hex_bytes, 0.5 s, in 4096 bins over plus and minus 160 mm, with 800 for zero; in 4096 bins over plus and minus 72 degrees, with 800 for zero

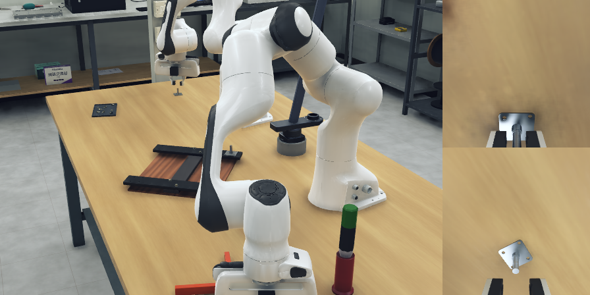R -204 733 2498, 0 100 0, 97 0 -24, 26. L 78 766 948, 0 100 0, 100 0 -1, 19. Camera 789, 0 39 92, 100 1 0

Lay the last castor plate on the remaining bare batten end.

800800800800800800AD17F6809793800800800FFF
